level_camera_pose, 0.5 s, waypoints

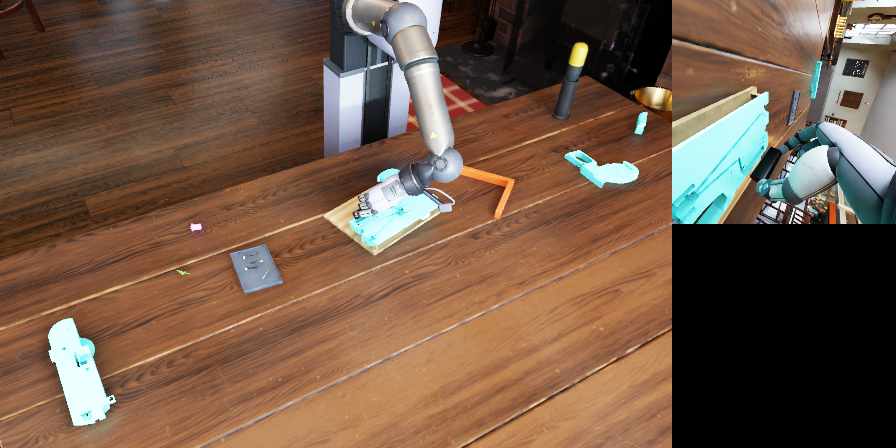R 68 825 972, -46 70 54, -75 1 -66, 27, tips 13 11 105, 13 64 105, 5 38 52, -9 36 47. Base. Camera 884, 1 67 74, 100 -1 0
R517706493454570554425501434027t500500500i500500500m500500500r500500500 B500500500

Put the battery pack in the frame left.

R517708493454569555425502434012t501511499i501490499
